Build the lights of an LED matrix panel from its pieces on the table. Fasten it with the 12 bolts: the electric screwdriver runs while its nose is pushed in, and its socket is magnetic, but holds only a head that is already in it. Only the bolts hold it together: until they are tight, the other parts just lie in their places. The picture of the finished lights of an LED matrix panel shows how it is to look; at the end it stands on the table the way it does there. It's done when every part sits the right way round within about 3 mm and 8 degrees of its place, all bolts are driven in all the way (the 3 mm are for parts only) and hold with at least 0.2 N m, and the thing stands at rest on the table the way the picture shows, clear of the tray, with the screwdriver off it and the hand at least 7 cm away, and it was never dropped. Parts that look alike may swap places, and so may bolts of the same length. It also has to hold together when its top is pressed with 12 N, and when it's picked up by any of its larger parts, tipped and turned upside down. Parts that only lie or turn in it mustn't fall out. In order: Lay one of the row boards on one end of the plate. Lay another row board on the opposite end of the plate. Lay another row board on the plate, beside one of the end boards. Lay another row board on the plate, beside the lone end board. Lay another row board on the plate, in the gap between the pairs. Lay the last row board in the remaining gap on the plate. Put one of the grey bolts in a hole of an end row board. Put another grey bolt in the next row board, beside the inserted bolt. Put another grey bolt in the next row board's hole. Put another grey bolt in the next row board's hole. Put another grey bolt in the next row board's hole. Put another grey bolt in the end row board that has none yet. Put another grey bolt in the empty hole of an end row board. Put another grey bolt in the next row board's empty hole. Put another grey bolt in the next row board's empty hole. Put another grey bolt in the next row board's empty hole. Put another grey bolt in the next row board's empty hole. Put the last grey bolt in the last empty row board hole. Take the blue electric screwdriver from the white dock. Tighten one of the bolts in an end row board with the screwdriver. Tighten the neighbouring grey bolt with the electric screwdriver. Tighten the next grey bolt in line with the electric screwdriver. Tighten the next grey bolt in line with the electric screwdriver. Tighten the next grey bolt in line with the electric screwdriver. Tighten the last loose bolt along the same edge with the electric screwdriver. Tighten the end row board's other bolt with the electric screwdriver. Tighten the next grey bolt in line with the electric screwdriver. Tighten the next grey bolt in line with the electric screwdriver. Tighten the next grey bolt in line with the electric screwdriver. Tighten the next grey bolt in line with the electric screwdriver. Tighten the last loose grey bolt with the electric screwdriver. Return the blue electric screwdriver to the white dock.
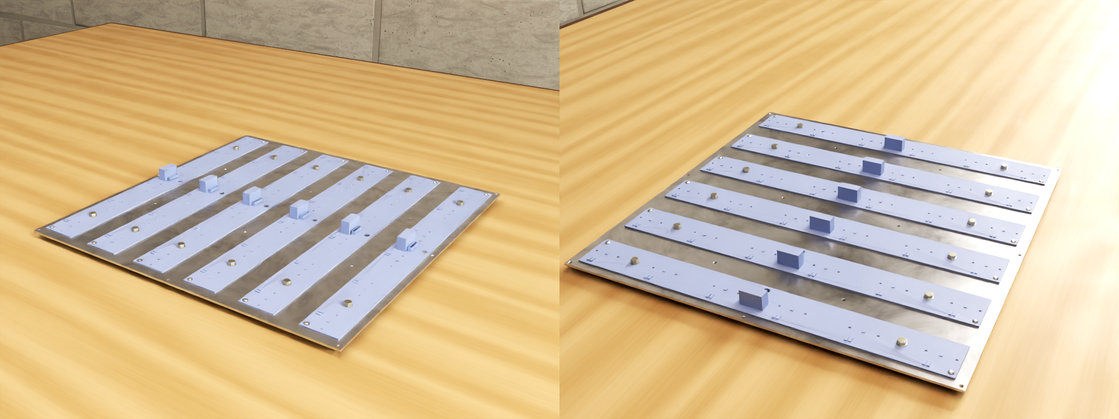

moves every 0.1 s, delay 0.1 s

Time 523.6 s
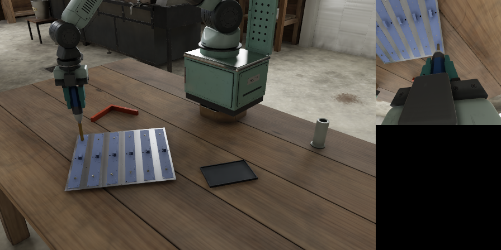C529 R408619494500600499401499483031e459507530

hold
R501504501500500500500
hold
hold
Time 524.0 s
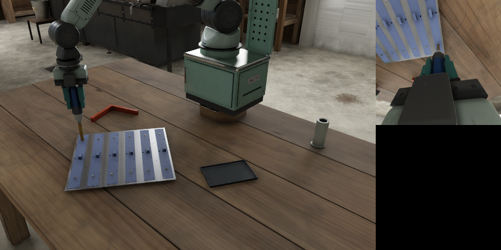C529 R408619494500600499401500483031e458507530

R500504500
hold
hold
hold
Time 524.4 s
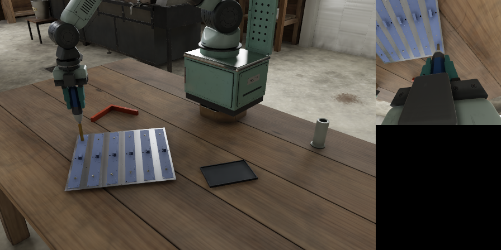C529 R408619494500600499401500483031e458508530

hold
hold
hold
hold
